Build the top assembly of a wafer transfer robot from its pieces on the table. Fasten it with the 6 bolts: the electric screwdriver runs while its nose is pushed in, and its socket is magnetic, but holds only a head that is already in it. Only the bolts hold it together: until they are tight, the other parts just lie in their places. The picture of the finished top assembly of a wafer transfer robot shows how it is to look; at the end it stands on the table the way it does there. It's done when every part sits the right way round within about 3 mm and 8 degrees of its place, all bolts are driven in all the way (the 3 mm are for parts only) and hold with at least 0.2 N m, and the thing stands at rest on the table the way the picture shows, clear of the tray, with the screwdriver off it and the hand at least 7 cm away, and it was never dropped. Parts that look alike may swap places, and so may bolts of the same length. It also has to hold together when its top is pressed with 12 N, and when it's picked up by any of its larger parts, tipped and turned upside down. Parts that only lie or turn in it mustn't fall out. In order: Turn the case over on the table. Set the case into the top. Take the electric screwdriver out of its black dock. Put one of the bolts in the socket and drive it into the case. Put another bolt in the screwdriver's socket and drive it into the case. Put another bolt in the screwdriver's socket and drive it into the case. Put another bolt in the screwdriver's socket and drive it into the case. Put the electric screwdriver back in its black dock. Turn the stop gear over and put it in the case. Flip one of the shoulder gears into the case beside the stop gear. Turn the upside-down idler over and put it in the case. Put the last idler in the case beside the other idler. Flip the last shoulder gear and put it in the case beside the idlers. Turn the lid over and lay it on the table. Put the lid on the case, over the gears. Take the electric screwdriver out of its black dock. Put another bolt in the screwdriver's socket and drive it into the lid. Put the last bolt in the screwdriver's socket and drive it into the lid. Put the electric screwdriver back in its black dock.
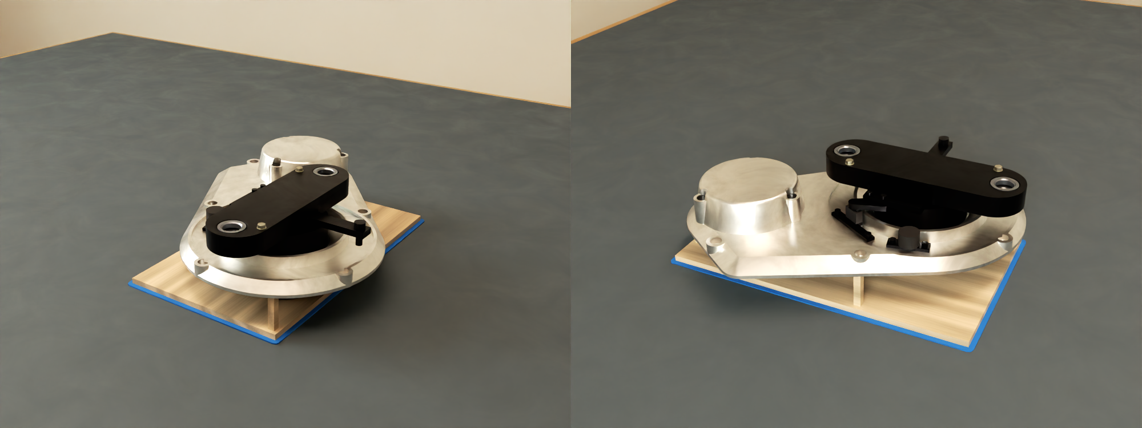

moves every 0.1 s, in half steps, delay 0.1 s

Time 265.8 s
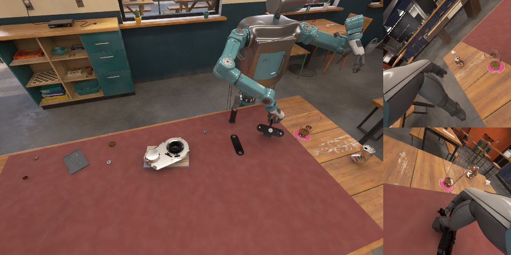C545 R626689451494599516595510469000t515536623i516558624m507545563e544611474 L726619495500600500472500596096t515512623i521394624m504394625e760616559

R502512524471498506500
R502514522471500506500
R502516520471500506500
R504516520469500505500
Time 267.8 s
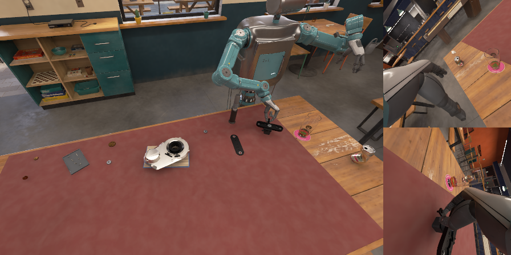C545 R628696462485590459594501467000t516536623i517558624m507545563e544626478 L726619495500600500472500596096t515512623i521394624m504394625e760616558

Rt500499500i500501500
Ri500502500
R498502498t499498500i500502500
Ri500502500
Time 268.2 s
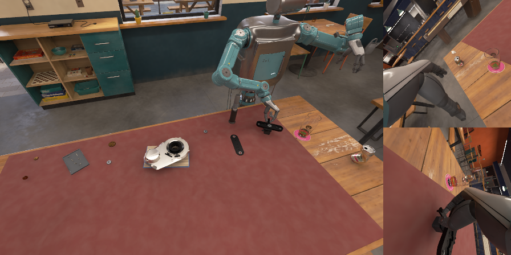C545 R628696462485590459594501467003t516534623i517560624m507545563e544626478 L726619495500600500472500596096t515512623i521394624m504394625e760616559

Rt500496500i501503500
Rt500497500i500502500
Rt500495501i499503501m500499505
Ri498503501m500499506
R502498502t500494501i499506501m499501507
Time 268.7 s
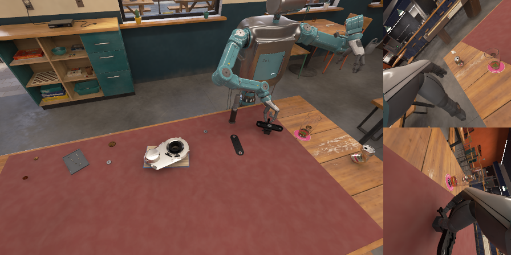C545 R628697462485590459594501467008t516530624i517563624m507544564e544626478 L726619495500600500472500596096t515512623i521394624m504394625e760616558

R501488506t500495500i499506500m499500506
R503476510i500504500m500500505
R507464517t499494500i499506500m500499504
R508460521t500495500m500500502e507482491
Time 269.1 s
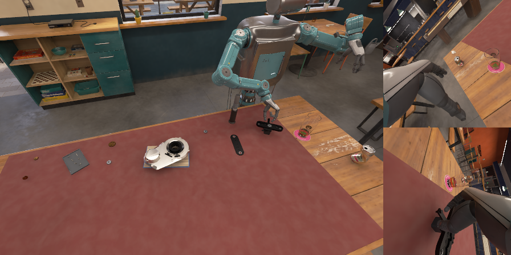C545 R628694463485590459594501467017t515525624i516569625m506544572e544626478 L726619495500600500472500596096t515512623i521394624m504394625e760616558

R505472514
Rt500498500
R500500500
hold
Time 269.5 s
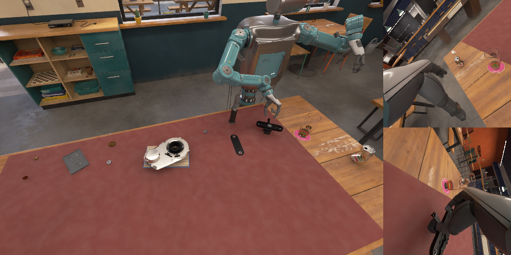C545 R629688466485590459594501467024t515520624i515574625m506544574e545623477 L726619495500600500472500596096t515512623i521394624m504394625e760616559

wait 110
Li499500500m500508500
Li497500500m500530494
Li495500500m501553474
Li495500500m502552453
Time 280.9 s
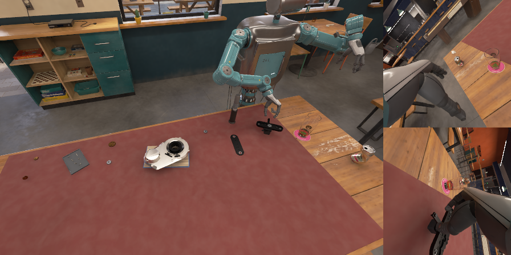C545 R629688466485590459594501467024t515520624i515574625m506544574e545623477 L726619495500600500472500596096t515512623i520394624m504404625e760616559

Lm502532456
Lm501511474
Lm501502491
hold
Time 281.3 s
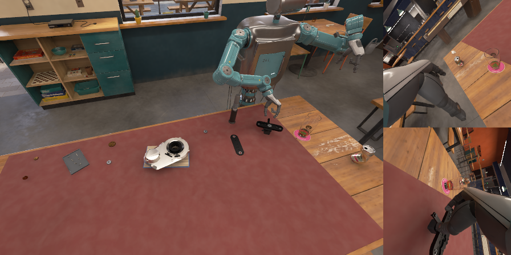C545 R629688466485590459594501467024t515520624i515574625m506544574e545623477 L726619495500600500472500596072t515512623i515395624m506456577e760616559

Lm500500499
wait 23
R500498500t500498500i500502500 L496502498t500498501i500502501
R498488498502494500500 L483510491500502500500e499496494
R494480496504486502500t500497500i500503500 L467522481500504502500t500497501i500504501e499492490
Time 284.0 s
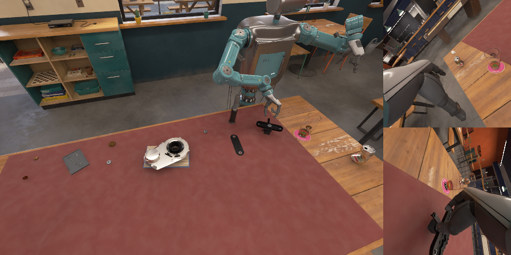C545 R629688466485590460594501467025t515519624i515575625m506544574e545623477 L726619494500600500472500596071t515512623i515395624m506457575e760616558

R492478495506478503500 L454532474500508504500t500497501i500506502e497492484
R494482497510470505500t500497500i500502500 L443540467499512506500t500491503i500512503m500500498e494498475
R492484495510466505500t500498500 L435544462499514506500t500485503i500517503m500500497
R489484493512464505500t500498500i500503500 L431550460499514506500t500485503i500516502m500500497
